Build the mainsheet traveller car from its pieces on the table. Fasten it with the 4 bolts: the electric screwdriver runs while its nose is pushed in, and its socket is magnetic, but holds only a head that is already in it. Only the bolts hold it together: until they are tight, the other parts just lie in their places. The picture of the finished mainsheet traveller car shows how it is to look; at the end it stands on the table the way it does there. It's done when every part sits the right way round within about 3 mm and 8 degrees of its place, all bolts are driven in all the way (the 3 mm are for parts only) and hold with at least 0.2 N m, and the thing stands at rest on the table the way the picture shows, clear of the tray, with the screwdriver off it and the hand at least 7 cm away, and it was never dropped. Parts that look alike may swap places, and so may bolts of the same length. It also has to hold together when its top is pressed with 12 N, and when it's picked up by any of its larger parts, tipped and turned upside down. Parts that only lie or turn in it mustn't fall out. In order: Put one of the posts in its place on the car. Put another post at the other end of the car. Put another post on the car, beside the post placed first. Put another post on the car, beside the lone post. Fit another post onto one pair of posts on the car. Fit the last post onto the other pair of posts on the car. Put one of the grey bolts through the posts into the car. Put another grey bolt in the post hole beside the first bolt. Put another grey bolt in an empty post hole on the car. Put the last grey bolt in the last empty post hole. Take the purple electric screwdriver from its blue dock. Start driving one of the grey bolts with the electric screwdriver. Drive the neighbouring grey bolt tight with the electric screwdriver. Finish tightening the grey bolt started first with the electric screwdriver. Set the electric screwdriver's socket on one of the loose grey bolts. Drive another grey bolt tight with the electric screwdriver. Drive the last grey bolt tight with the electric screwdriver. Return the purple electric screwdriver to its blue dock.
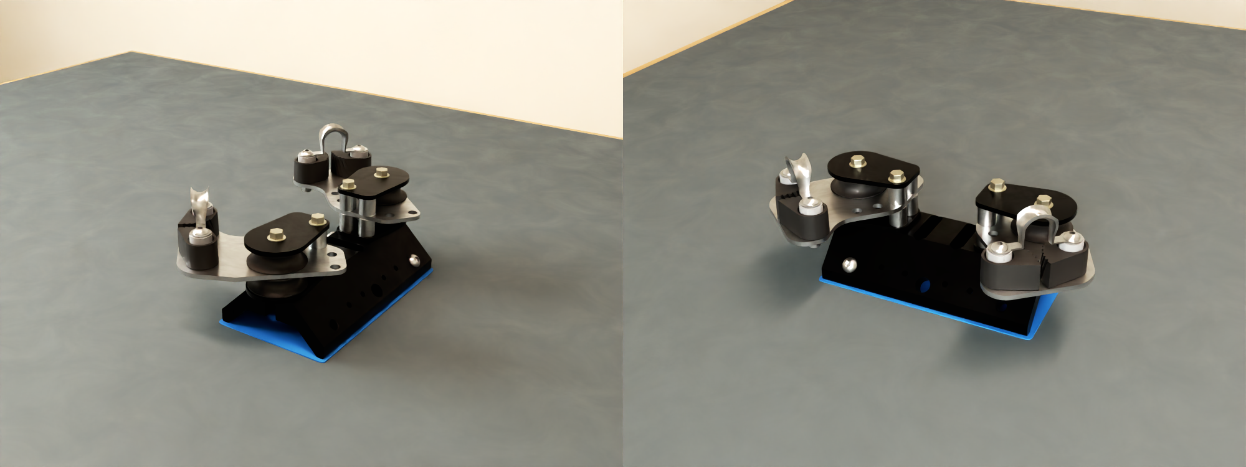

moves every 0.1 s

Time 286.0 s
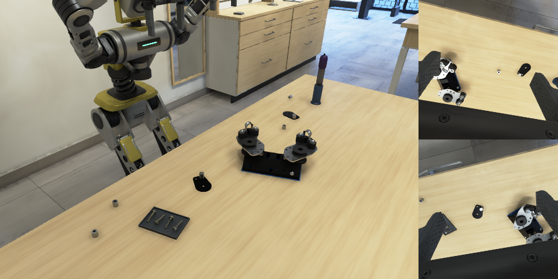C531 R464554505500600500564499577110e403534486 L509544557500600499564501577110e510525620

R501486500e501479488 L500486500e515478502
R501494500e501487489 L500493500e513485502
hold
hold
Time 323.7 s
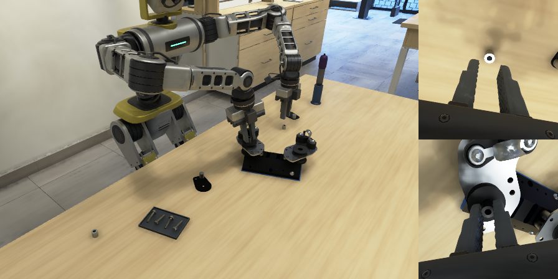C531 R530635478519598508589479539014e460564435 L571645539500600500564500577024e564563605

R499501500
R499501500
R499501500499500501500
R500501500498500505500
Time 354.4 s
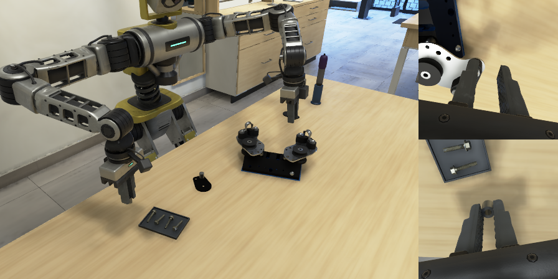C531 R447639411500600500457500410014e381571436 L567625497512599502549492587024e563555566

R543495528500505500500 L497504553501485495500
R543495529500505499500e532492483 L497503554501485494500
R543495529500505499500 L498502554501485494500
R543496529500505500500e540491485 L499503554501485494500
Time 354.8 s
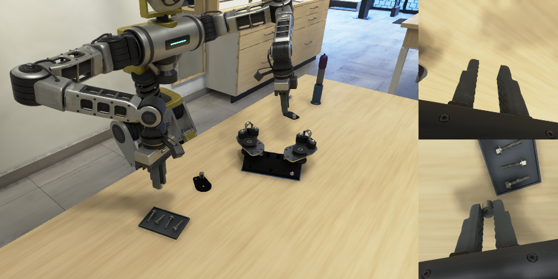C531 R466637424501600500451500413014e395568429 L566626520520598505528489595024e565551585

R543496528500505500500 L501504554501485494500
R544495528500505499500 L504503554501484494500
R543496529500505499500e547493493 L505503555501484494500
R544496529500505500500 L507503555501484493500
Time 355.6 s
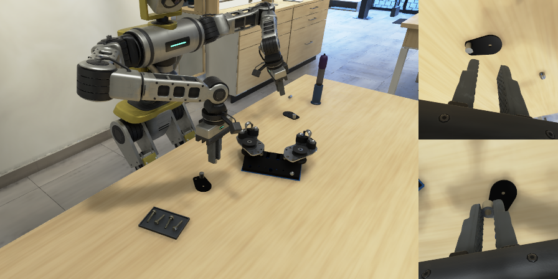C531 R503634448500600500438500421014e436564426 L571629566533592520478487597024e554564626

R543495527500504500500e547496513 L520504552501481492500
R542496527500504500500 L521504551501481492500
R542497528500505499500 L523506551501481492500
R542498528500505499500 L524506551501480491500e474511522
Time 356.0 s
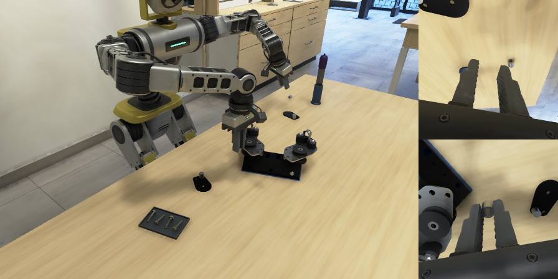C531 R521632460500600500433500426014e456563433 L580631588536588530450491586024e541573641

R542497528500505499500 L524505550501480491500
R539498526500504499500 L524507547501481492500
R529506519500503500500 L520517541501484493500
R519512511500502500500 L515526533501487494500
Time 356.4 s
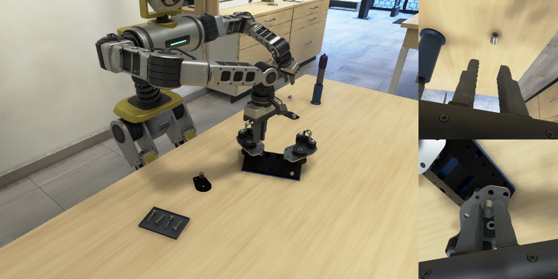C531 R537632471500600500429500430014e472564443 L590635609536584541428497569024e534576647

R509514505 L509533521500492496500
R502511502 L506534510500496498500
R499507500 L503527504500498499500
L501517501
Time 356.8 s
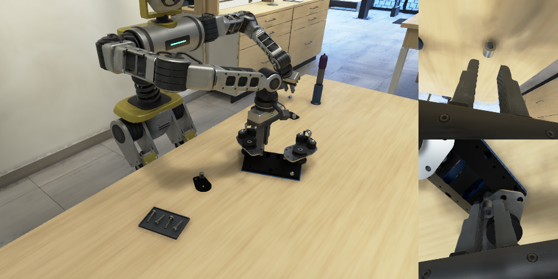C531 R539637473500600500428500431014e474567445 L593649615535582545422500562024e536574645

L499508500
hold
hold
hold
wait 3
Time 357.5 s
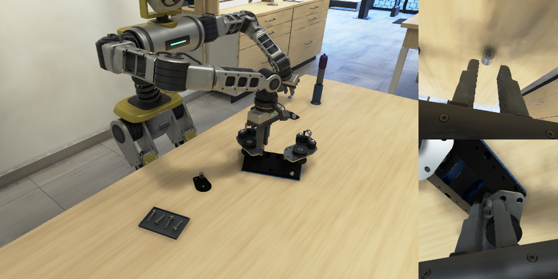C531 R539637473501600500428500431014e474567445 L592651615535582545422500562024e537574644

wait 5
R500501500
R500503500
R500504500
R500503500
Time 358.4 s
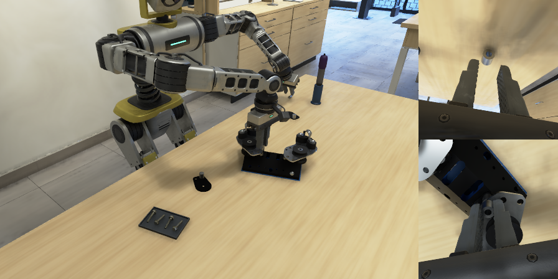C531 R539638473501600500428500431014e474568445 L592651615535582545422500562024e537574644

R500502500
R500502501
hold
hold
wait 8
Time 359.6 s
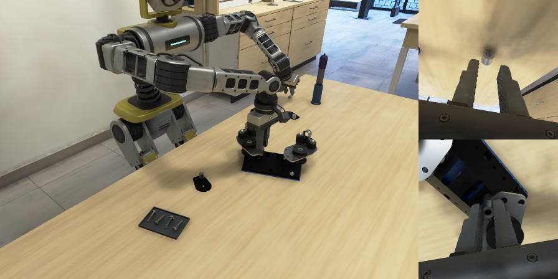C531 R539638473501600500428500431014e474568445 L592651615535582545422500562024e537574644

R500500500500500500515
R500500500500500500510
hold
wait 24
L501500500
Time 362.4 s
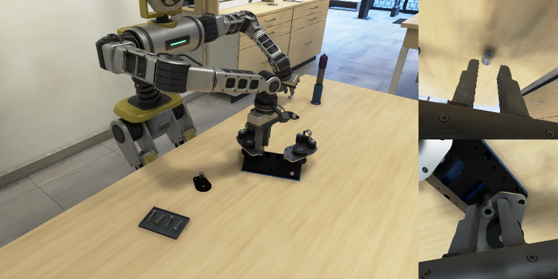C531 R539638473501600500428500431024e474568445 L592651615535582545422500562024e537574644

L502503501
L503507502
L503509502
L503509502
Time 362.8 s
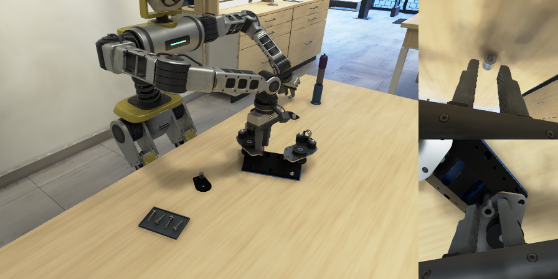C531 R539638473501600500428500431024e474568445 L594654615536582545422500562024e538574643

L501507501
L500506500
L501504500
L501504500
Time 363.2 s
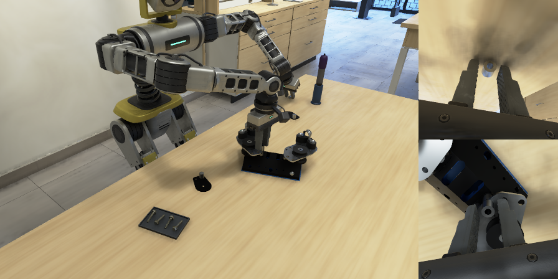C531 R539638473501600500428500431024e474568445 L594656616536582545422500562024e540573642

hold
hold
L500500500500500500476
hold
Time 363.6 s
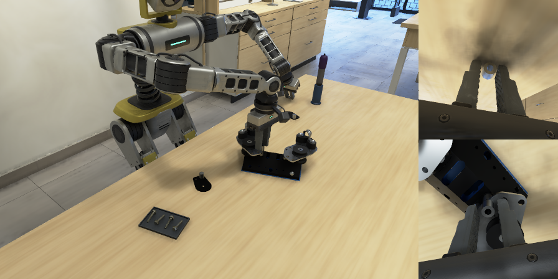C531 R539638473501600500428500431024e474568445 L594656616535582545422500562014e540573642

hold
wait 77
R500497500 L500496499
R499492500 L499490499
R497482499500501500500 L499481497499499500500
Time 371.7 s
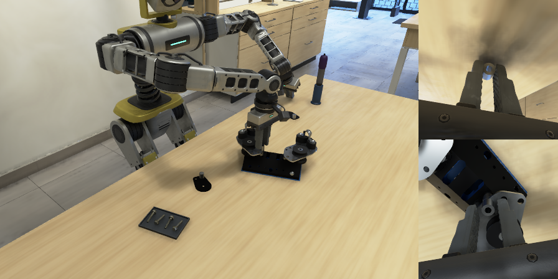C531 R539637473500600500428500431024e474567445 L594655615535582545422500562014e539573643

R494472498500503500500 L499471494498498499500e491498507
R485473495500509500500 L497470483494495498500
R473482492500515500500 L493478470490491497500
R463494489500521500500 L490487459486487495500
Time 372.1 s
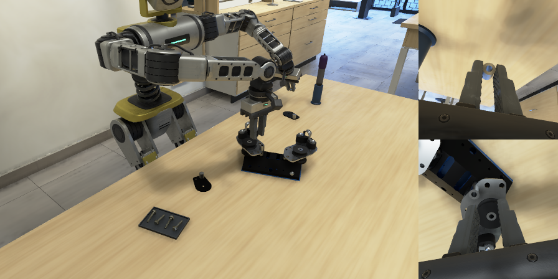C531 R532627471501600500420500440024e468561440 L592644608535585540417507556015e537573644

R458502487500525500500 L488493451484485495500
R454507485501526501500 L487496448482485495500e518497485
R452509483501527501500 L486497446482485495500
R452510483500527501500 L485497447482484494500
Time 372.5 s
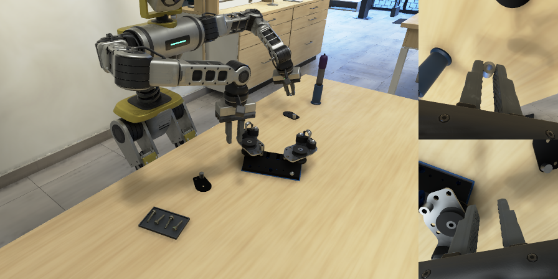C531 R513629464501600500403501475024e451560430 L587641586534590526409526532014e545571638

R452511484500526501500 L485496448482484494500
R456517487501524501500 L486496448482485495500
R462524489500520500500 L487496447482485495500
R473530492500514500500 L488496447481485494500
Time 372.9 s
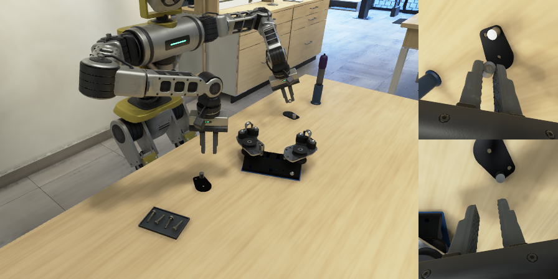C531 R495636459501600500400500509024e433564425 L581639564538592510408538502014e554568627

R485533496500508501500e492512498 L488496447481484494500
R494530498500504501500 L488496447482484495500
R499521499 L488495447482485495500
R500511500 L489494448482485494500
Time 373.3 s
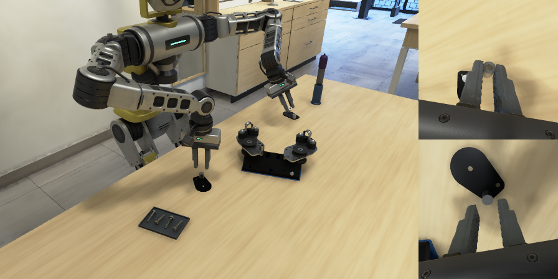C531 R491648457500600500402500518024e431569425 L576638541545589496414542471014e562567612

R500504500 L489494448481484494500
L489495448481484495500
L489495448482485495500e508506451
L489495449482485494500
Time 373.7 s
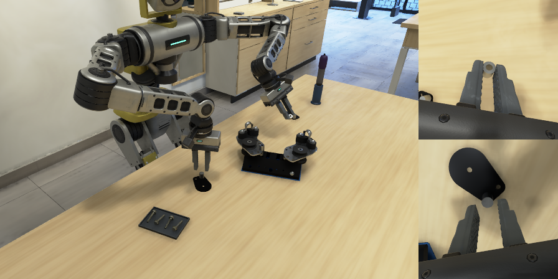C531 R491649457500600500402500518024e431569425 L571635519555582484428537442014e567570592

L489495450482484494500
L488495451482484495500e496512448
Re501498500 L487495451482485494500
L487494452482485494500
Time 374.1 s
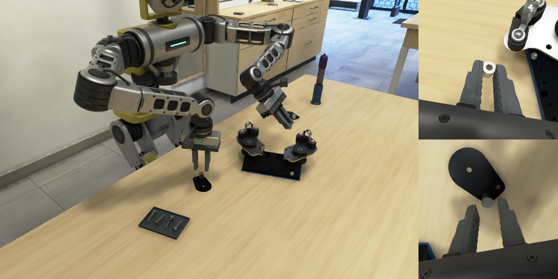C531 R490649457500600500402500517024e431569425 L566633497566572478447524419014e566575569

L487494453482485494500
L488496456484486495500e481504452
L489496460486488496500e479492454
L492499468489491496500e481490464
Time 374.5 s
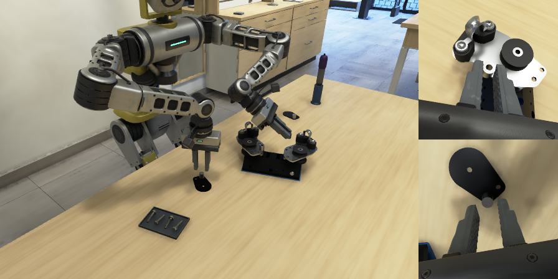C531 R491649457500600500402500517024e432569425 L561631478576561477467506406014e558576548

L495508479492494498500
L498512489495497499500e491505488
L499513496
L499509499
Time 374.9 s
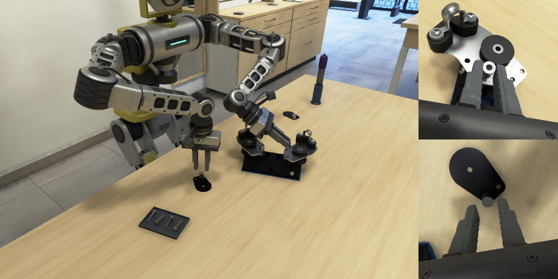C531 R491649457500600500402500517024e432569425 L560635472579557477472499404014e553577541

hold
hold
hold
hold
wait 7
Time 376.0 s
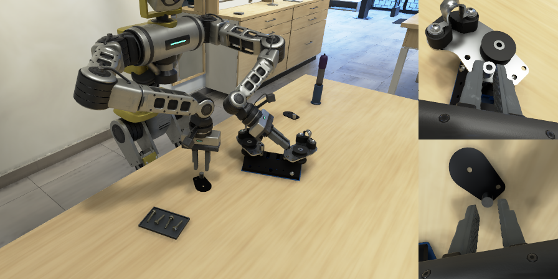C531 R491649457500600500402500517024e432569425 L560636472579557477472499404014e553578541

L500502500
L500503501501500501500
L500504501
L500503500
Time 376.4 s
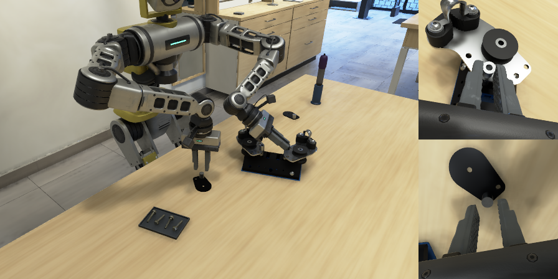C531 R491649457500600500402500517024e432569425 L560638472578558477472500404014e553579541

L500503499
L499502499
hold
hold
L500501500
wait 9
L500501501
hold
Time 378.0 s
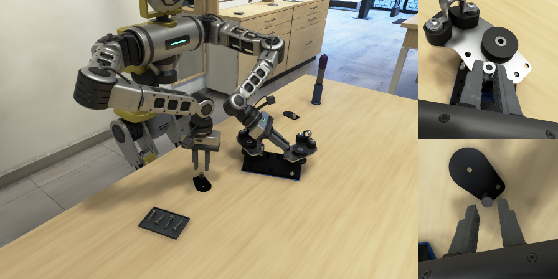C531 R491649457500600500402500517024e432569425 L560638472578558477472500404014e553579541

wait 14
L499501500
hold
hold
hold
hold
hold
hold
L499501500500500501514
L499501500500500501510
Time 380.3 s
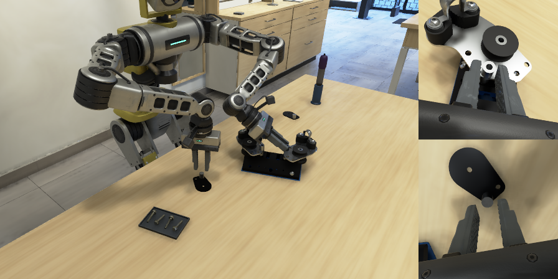C531 R491649457500600500402500517024e432569425 L559638472578559477472500404028e553579541

L500501500
hold
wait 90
R500501500
R500505499
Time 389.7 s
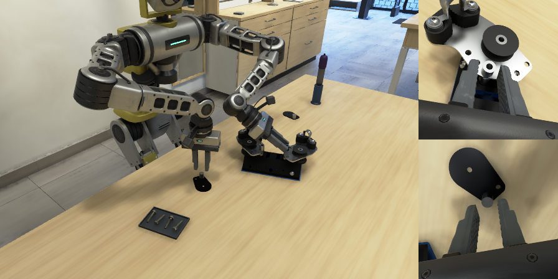C531 R491649457500600500402500517024e432569425 L559638472578559477472500404024e553579541

R500508498
R501510499
R501510500
R500509500
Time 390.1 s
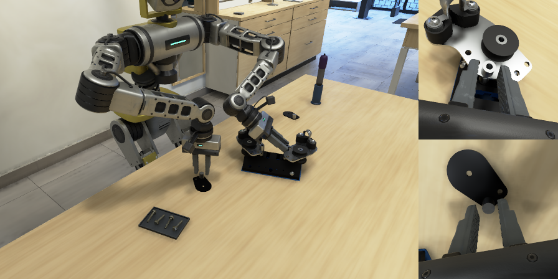C531 R491653457500600500402500517024e433571425 L559638472578559477472500404024e553579541

R500507499
hold
hold
R500500501500500500476
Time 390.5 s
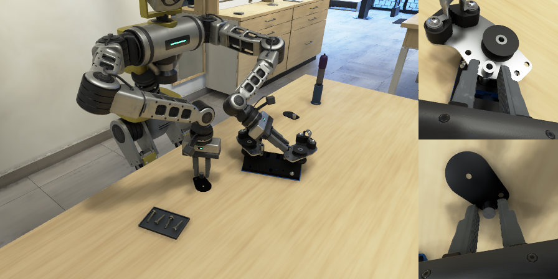C531 R491655457500600500402500517024e433572425 L559638472578559477472500404024e553579541

hold
R500500500
hold
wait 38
R500499500 L500499500
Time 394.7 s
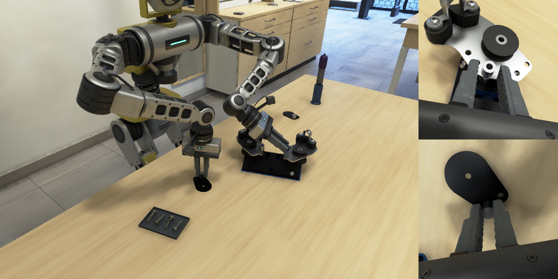C531 R491655457500600500402500518014e433572425 L559638472578559477472500404024e553579541

R500493500 L500494500
R500485500 L500486500500500500504
R500473500501500499500 L500472500499502500500
R502462501503501498500 L499461500498504501503
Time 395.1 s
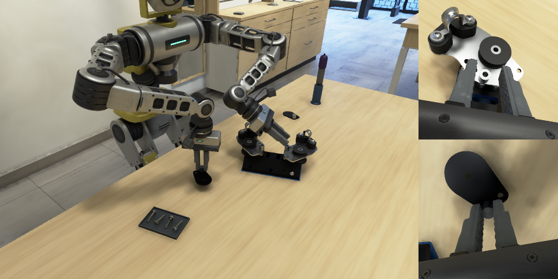C531 R491647457501600501402501518014e431569425 L559630472577559475470499405031e554576542

R505454502507501497500 L497454500497508505500
R509450502511501494500 L495453500494514508510
R513451503517503490500 L493459500491521510500e521476544
R516455504523504488500e474496501 L491468500490525512510
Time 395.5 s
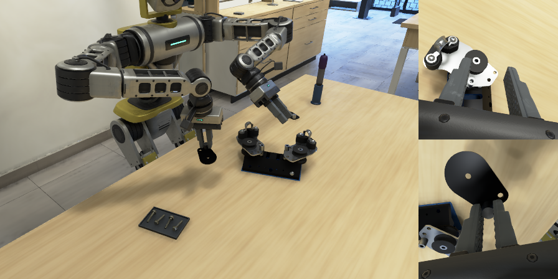C531 R495626458512597521403508522014e422564424 L557612472561563452449485415051e561565555

R520463505527504486500 L489476500489527513500
R522469505528504485500 L488481501489528514510
R521474505528504484500 L488483501489528514500e509501553
R520476505527505484500 L488484502489528514510
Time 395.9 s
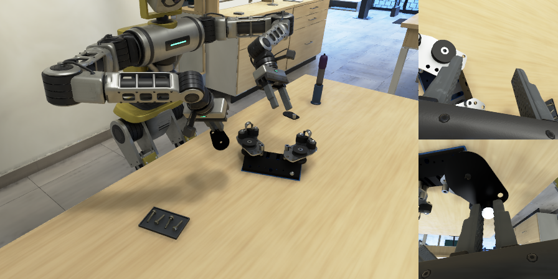C531 R504613460534576556407518533014e414567424 L551603473522562425426461446071e567564578

R519478503525505486500 L488485502489526513500
R518480502524504487500 L490487503490523512500
R516480501522503487500 L491486503491522511511e499508520
R514481501521504488500 L492486503492520511500e499521514
